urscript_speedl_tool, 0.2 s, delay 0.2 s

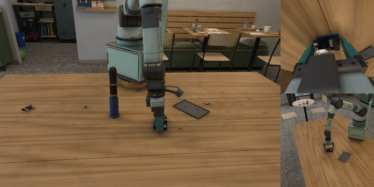R 98 485 709, 17 98 -2, 13 0 99, 94. Camera 508, 1 45 89, 100 -3 0

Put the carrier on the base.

speedl(in_tool([0.008, 0.003, -0.088, 0.00, 0.00, 0.00]), a=5)
rq_move(1)
